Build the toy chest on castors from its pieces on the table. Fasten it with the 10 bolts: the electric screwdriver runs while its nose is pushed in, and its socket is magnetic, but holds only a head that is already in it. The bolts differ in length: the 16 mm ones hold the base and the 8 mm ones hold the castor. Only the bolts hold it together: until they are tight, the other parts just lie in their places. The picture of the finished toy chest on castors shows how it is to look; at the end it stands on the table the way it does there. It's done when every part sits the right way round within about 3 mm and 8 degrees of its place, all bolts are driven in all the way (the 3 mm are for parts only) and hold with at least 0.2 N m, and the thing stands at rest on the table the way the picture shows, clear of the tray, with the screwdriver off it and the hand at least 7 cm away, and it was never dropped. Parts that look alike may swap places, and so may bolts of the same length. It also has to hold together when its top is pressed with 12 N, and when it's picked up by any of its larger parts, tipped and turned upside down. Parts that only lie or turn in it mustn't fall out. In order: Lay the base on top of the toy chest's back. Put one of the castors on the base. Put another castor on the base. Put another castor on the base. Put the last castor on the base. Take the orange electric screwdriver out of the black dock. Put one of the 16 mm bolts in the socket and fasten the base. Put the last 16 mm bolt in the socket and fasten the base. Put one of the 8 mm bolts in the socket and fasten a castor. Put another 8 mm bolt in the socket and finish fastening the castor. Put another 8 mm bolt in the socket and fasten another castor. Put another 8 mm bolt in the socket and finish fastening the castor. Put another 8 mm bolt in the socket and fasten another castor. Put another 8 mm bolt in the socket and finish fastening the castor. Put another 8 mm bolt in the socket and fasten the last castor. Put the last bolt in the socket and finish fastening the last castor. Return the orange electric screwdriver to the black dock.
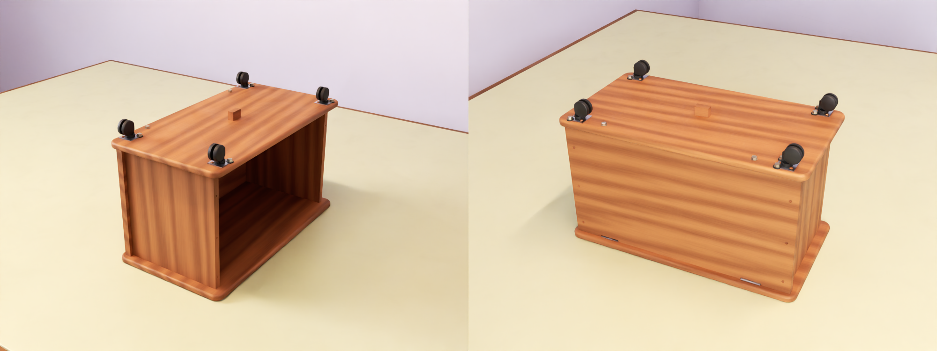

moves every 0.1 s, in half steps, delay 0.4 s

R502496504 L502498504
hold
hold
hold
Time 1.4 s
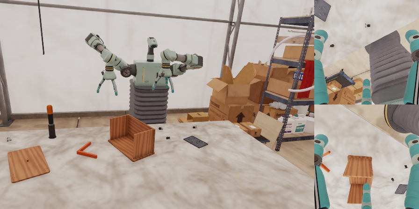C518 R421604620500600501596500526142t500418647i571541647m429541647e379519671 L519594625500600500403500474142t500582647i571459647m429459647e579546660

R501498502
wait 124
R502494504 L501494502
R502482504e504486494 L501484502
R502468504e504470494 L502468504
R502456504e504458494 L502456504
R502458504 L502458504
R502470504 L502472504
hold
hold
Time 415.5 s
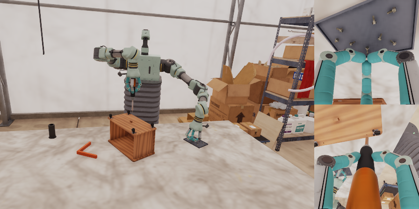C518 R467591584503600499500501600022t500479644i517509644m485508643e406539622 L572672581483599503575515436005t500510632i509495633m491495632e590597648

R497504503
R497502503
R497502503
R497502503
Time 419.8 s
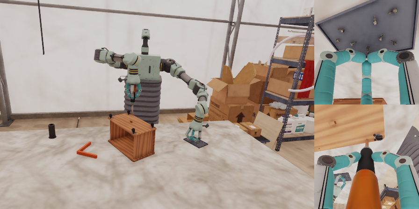C518 R467601583500600498500502600023t500480644i516510644m483510644e407543621 L572672581483599503575515436005t500510632i509495633m491495632e588597647

hold
hold
R493548505
R493548503
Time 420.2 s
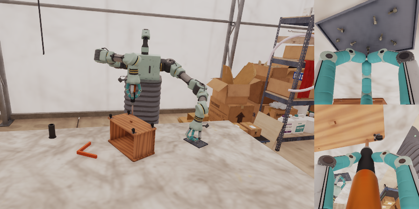C518 R467601583500600498500502600022t500480644i516510644m483510644e407543621 L572672581483599503575515436005t500510632i509495633m491495632e588597647

hold
hold
R494548502
hold
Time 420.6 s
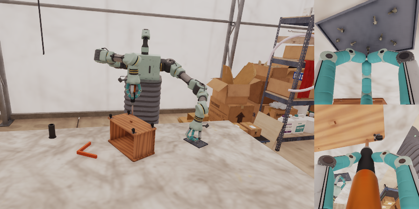C518 R467601583500600498500502600022t500480644i516510644m483510644e407543621 L572672581483599503575515436005t500510632i509495633m491495632e588597647

hold
hold
R493548505
hold
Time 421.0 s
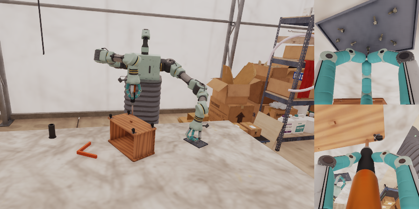C518 R467601583500600498500502600022t500480644i516510644m483510644e407543621 L572672581483599503575515436005t500510632i509495633m491495632e588597647

hold
hold
hold
R493548503
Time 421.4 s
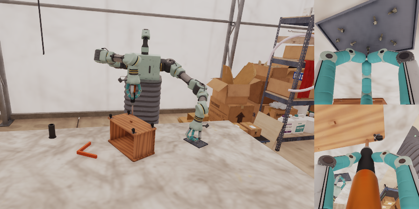C518 R467601583500600498500502600022t500480644i516510644m483510644e407543621 L572672581483599503575515436005t500510632i509495633m491495632e588597647

hold
R494548502
hold
R494548502
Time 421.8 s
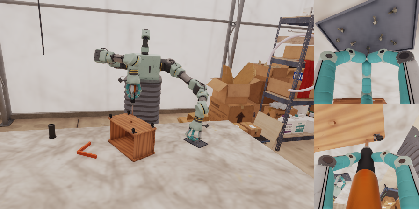C518 R467601583500600498500502600022t500480644i516510644m483510644e407543621 L572672581483599503575515436005t500510632i509495633m491495632e588597647

hold
hold
hold
R495548504
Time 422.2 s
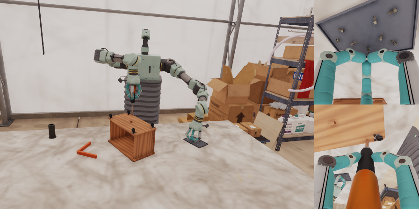C518 R467601583500600498500502600022t500480644i516510644m483510644e407543621 L572672581483599503575515436005t500510632i509495633m491495632e588597647

hold
hold
hold
R494548502
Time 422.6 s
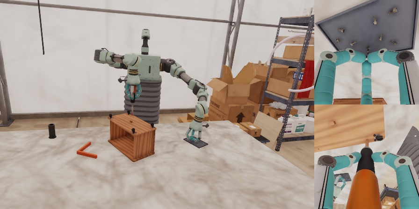C518 R467601583500600498500502600022t500480644i516510644m483510644e407543621 L572672581483599503575515436005t500510632i509495633m491495632e588597647

hold
hold
hold
hold
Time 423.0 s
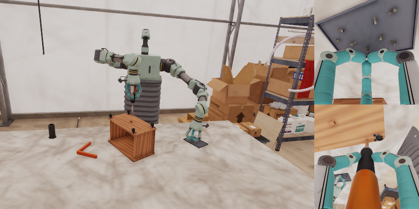C518 R467602583500600498500502600022t500480644i516510644m483510644e407543621 L572672581483599503575515436005t500510632i509495633m491495632e588597647

R493548503
hold
L497500499
hold
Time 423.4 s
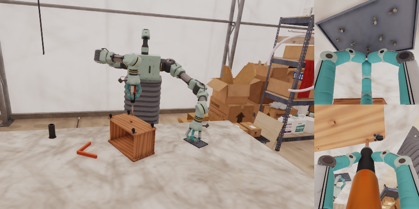C518 R467602583500600498500502600022t500480644i516509644m484510644e407543621 L572672581483599503575515436005t500510632i509495633m491495632e588597647

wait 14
R494540502
R494524502503500501500
R495506504500500500500
R498490505
R499484507
R499486507497500499500
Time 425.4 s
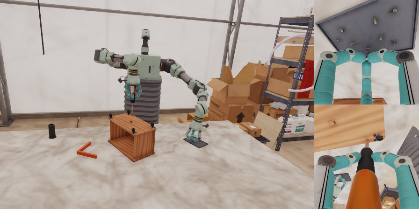C518 R467602583500600498500502600022t500480644i516510644m483510644e407543621 L572672581483599503575515436005t500510632i509495633m491495632e588597647

hold
R499490507
R500488504
R500484504500500500500
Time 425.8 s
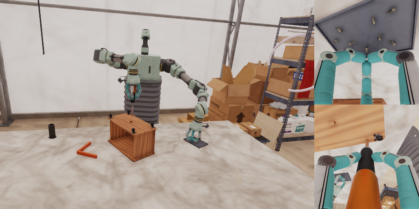C518 R467601583500600498500502600022t500480644i516510644m483510644e406542621 L571672580483599503575515436005t500510632i509495633m491495632e589597647

R499482503
hold
R497490503
R497494503
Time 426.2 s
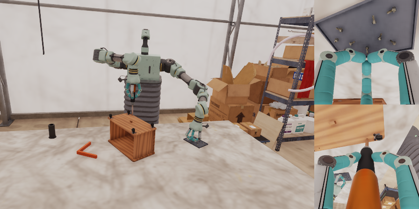C518 R467600584500600497500503600022t500480644i516510644m483510644e406542621 L572672581483599503575515436005t500510632i509495633m491495632e589597648

hold
hold
hold
hold
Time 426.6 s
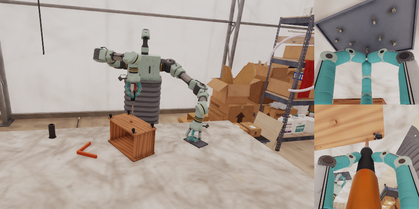C518 R467598584500600497500503600022t500480644i516510644m483509644e406541622 L572672581483599503575515436005t500510632i509495633m491495632e589596648

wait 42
Rt500527484
hold
hold
hold
hold
hold
hold
hold
hold
hold
Rt500527483
R497484503 L497500503
R497470503 L497506503
R497456503 L496512502
R498448505 L496518502497498499500
R498458505 L496516502
R497472503 L497512503
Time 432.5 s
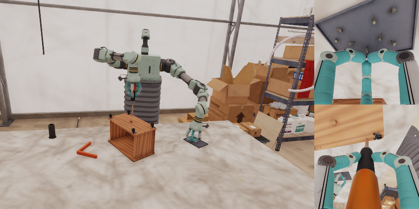C518 R467598584500600498500502600022t500480644i516509644m483509644e406540622 L572672581483599503575515436005t500510632i509495633m491495632e589597648

L497506503500500500500
hold
hold
hold
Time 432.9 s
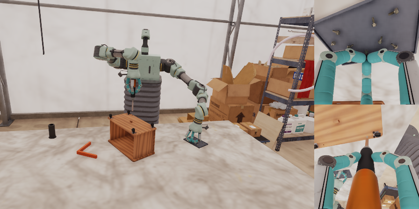C518 R467592584500600497500503600022t500480644i516509644m483509644e407537623 L571675580483599502576514436005t500510632i509495633m491495632e588598648

hold
hold
hold
hold
